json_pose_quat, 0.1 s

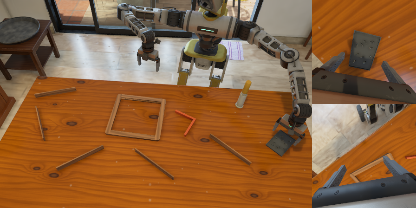R 336 -288 184, 0 0 -100, 17 99 0, 110. L 511 530 71, 1 1 -100, -50 -86 -1, 110. Base. Camera 1389 101 1171, -61 -20 -77, -31 95 0
{"right": {"position": [0.336, -0.288, 0.184], "rotation": [0.000, 0.085, 0.996, 0.000], "gripper": 0.110}, "left": {"position": [0.511, 0.530, 0.071], "rotation": [0.004, -0.966, 0.260, -0.003], "gripper": 0.110}, "base": [0.000, 0.000, 0.000]}

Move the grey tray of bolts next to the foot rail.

{"left": {"position": [0.511, 0.530, 0.068]}}
